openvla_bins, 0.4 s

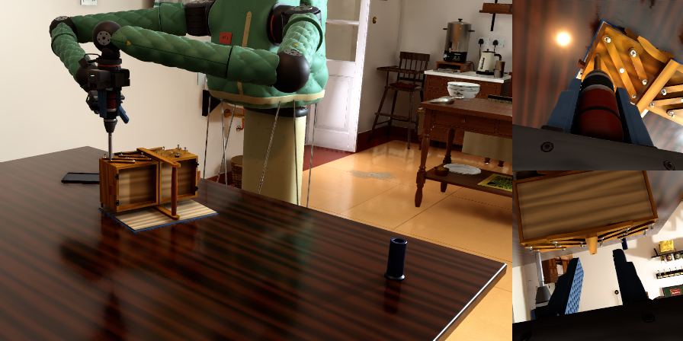R -436 -163 1953, 58 72 -39, 68 -16 71, 33. L -413 -164 1721, -5 96 27, 60 -18 78, 35. Camera 631, 5 -96 -27

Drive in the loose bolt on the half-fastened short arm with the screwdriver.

128 128 128 128 128 128 77 128 129 128 128 128 128 59
